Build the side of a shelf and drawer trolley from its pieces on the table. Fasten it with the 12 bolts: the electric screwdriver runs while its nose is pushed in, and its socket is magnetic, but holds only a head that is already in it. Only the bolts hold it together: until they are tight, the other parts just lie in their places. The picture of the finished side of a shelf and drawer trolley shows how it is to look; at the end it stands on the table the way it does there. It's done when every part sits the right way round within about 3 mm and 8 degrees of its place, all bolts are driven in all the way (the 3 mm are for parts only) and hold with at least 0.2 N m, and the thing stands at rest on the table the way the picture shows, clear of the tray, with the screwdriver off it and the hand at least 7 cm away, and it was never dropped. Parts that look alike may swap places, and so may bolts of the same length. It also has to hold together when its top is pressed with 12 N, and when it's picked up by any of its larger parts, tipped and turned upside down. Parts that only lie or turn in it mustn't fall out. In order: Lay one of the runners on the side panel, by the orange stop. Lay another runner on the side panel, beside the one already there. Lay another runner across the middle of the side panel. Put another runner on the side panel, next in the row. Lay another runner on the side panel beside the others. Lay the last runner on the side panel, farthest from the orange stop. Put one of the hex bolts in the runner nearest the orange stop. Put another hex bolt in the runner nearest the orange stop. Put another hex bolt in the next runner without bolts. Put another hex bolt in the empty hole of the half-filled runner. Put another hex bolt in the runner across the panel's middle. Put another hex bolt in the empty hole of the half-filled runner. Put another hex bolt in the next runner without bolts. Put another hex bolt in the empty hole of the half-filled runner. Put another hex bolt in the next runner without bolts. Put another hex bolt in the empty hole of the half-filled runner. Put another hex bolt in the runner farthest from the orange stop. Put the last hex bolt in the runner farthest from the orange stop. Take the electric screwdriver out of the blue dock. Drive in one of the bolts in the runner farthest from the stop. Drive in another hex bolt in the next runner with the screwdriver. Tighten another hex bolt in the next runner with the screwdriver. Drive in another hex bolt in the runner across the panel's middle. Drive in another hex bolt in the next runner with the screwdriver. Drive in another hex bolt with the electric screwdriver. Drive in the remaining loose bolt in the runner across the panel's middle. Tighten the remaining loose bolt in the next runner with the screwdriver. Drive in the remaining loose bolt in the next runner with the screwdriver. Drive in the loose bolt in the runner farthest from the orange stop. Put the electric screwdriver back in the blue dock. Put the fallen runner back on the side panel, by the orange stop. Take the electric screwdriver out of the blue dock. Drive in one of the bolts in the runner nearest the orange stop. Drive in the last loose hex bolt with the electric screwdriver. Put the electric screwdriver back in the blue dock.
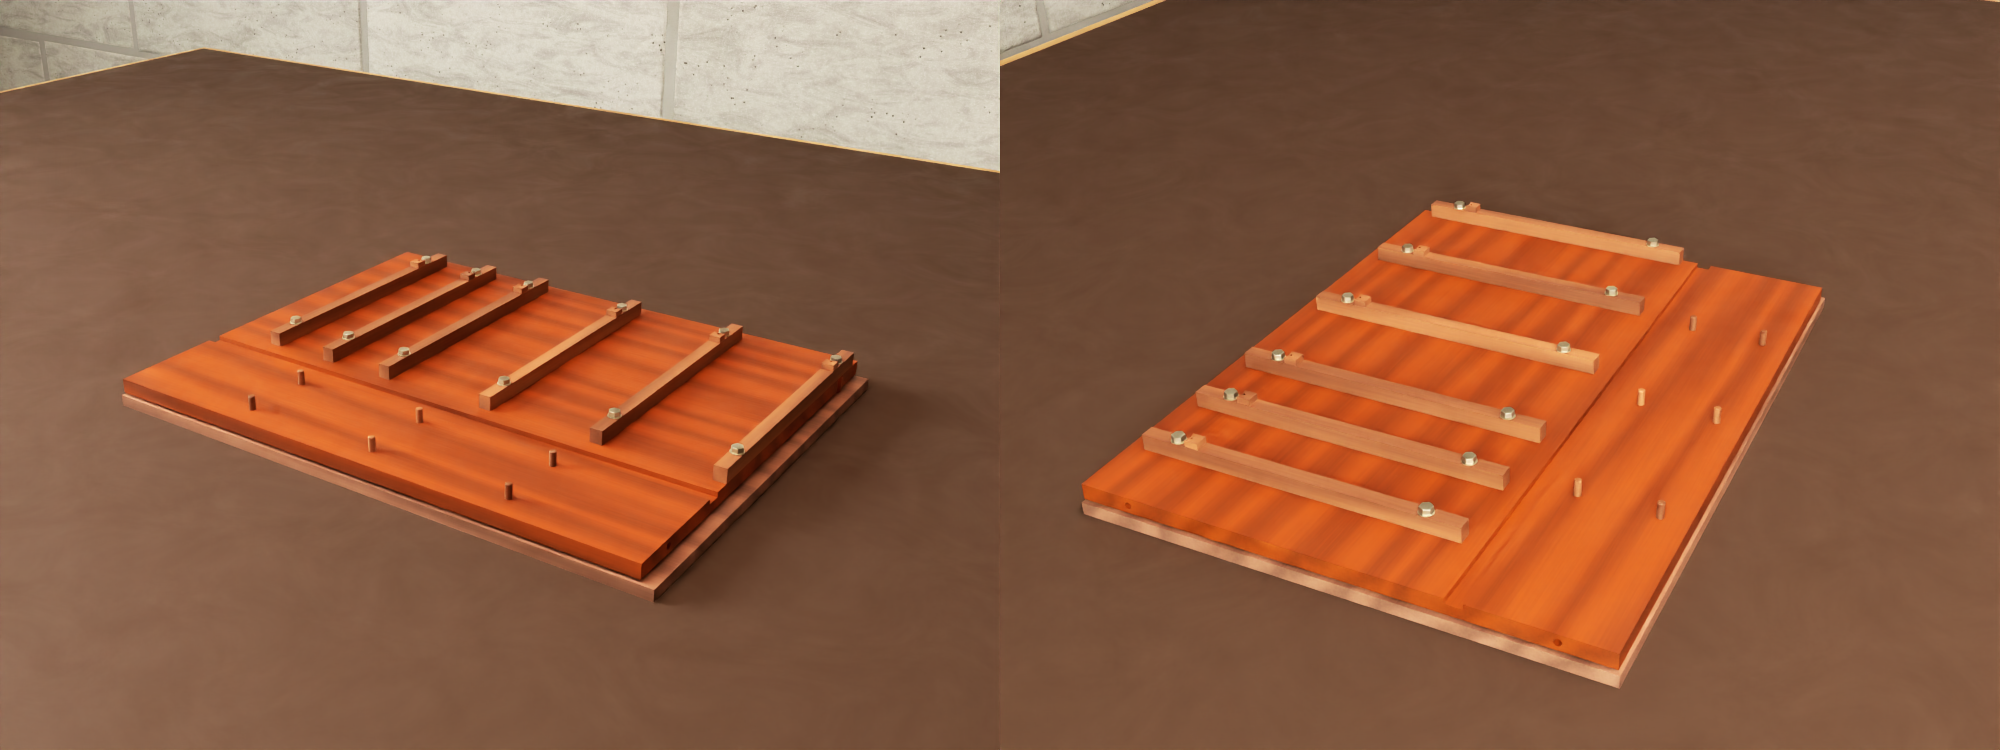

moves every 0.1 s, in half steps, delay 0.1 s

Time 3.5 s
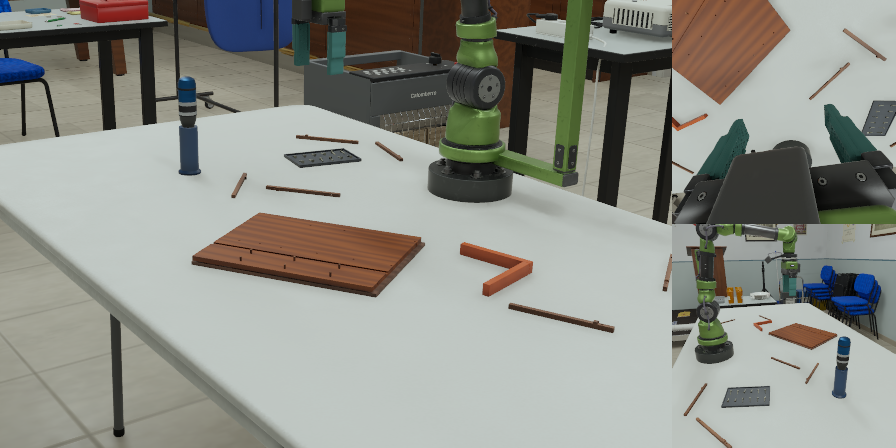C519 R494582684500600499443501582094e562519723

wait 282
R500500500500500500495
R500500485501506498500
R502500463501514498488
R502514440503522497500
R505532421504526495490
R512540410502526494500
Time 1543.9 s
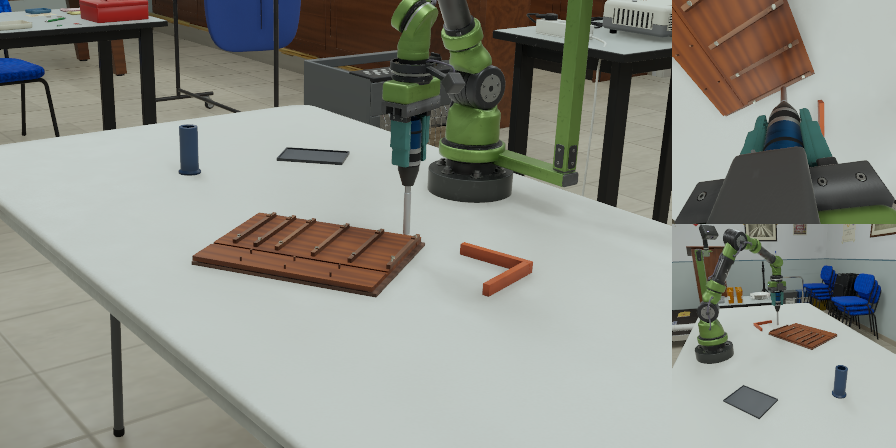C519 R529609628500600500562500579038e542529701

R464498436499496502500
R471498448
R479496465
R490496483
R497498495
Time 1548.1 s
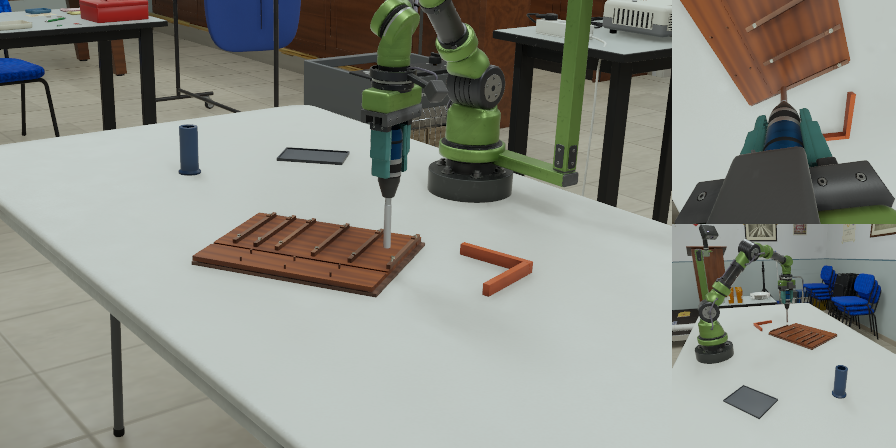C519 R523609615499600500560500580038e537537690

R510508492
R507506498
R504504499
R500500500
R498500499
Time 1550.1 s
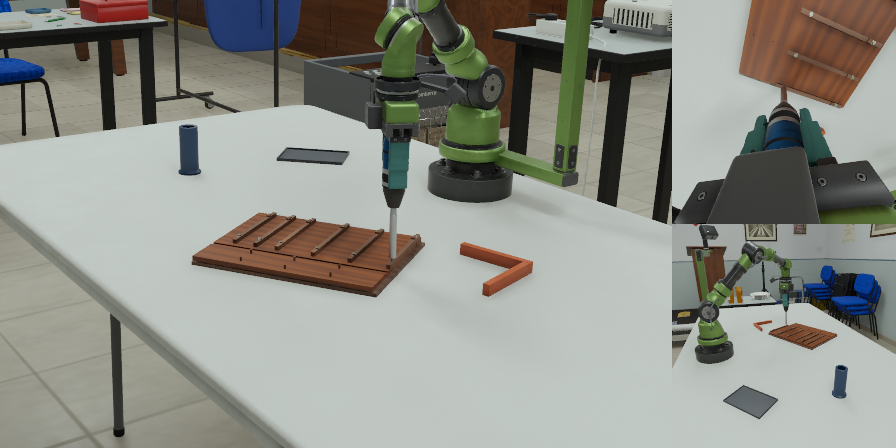C519 R524613614500600499485501599038e533539690

hold
hold
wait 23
R499498502
hold
R498498501
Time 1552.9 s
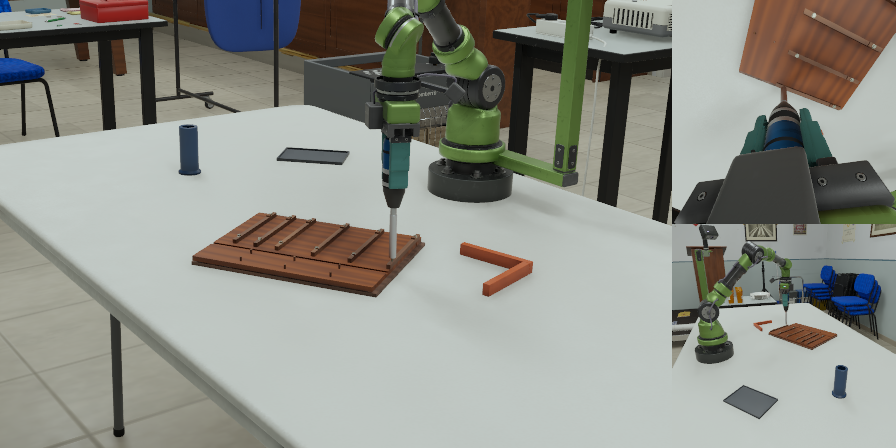C519 R524613614500600499483501599038e533539690

R498500501502498501500
hold
hold
hold
hold
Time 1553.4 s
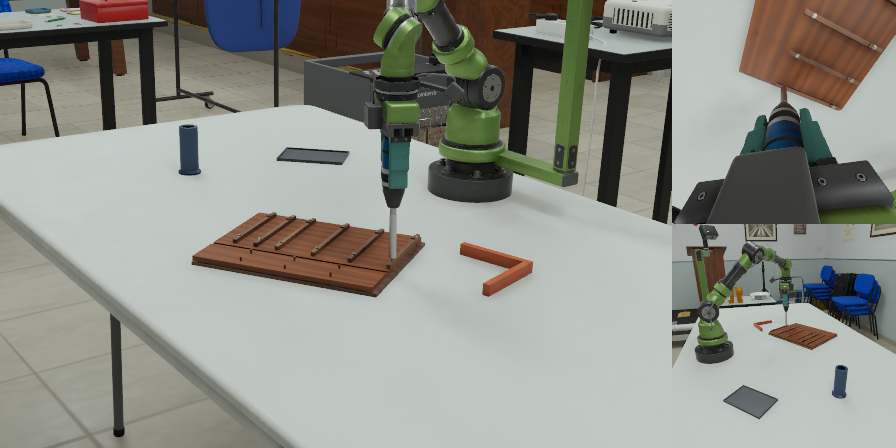C519 R524613614501600499482501598038e533539691

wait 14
R500498500
R500496500
R498496501
hold
R497498503
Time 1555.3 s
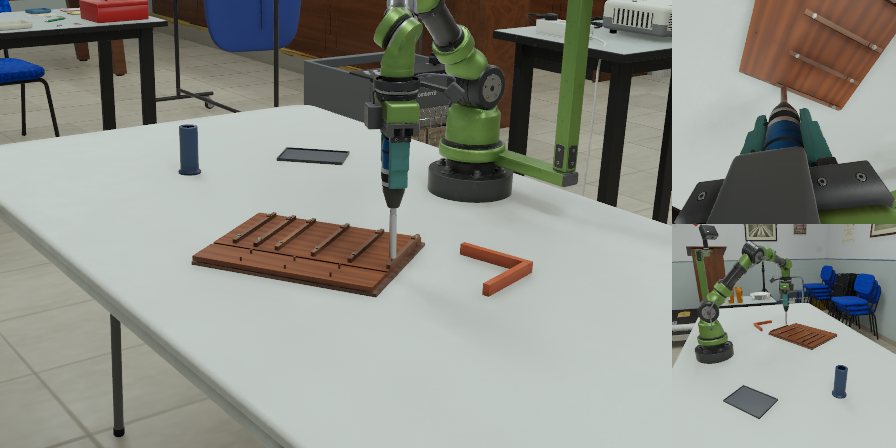C519 R524613614501600499482501598038e533539690

R497500503
hold
hold
hold
hold
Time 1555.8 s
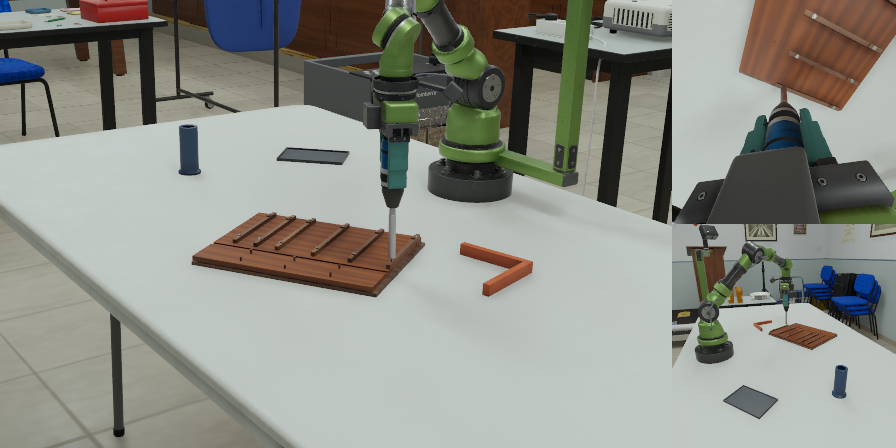C519 R524613614501600498482502598038e533539691

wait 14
R499502502
hold
R499506502
R497508503
hold
hold
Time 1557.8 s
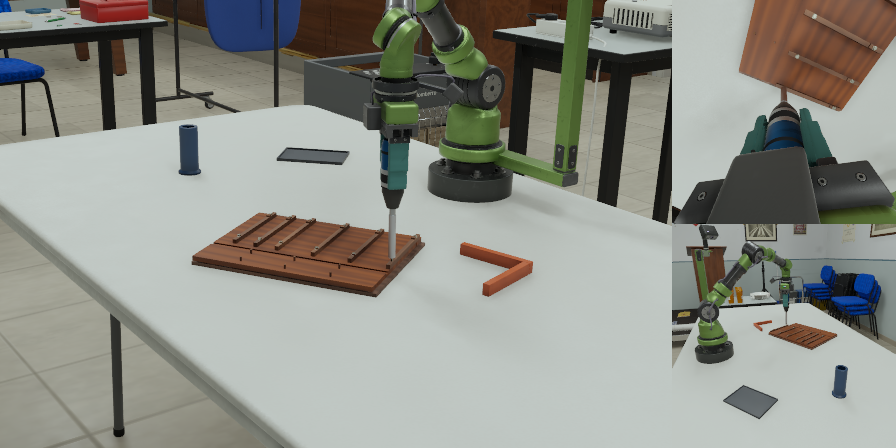C519 R524613614501600498482502598038e533539691

R498506501
R498508501
hold
hold
R498506501
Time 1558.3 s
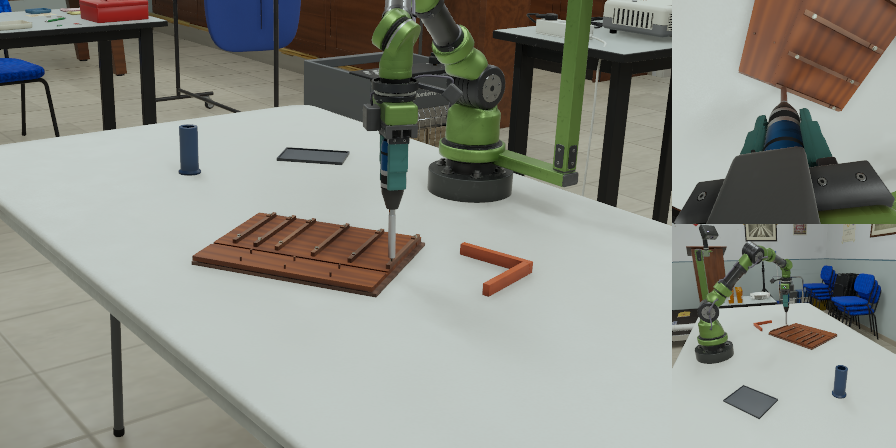C519 R524613614501600499482502598038e533539691

hold
hold
R498508501
hold
hold
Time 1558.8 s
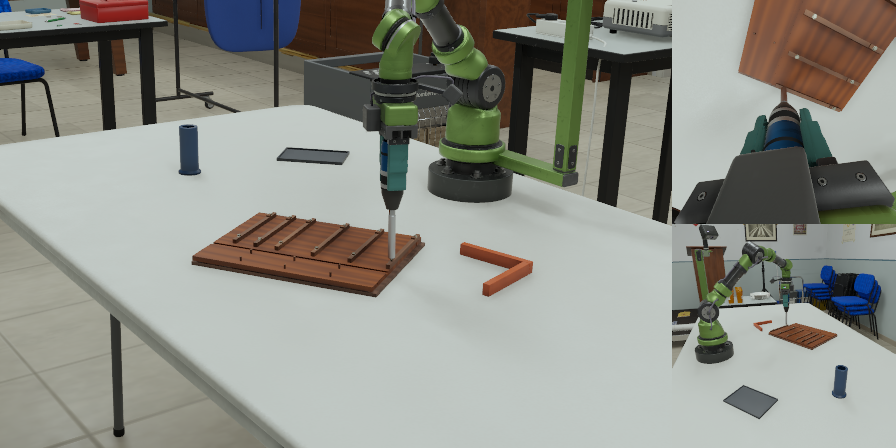C519 R524613614501600499482501598038e533540690

hold
hold
R498500501
R499496502
R499496502
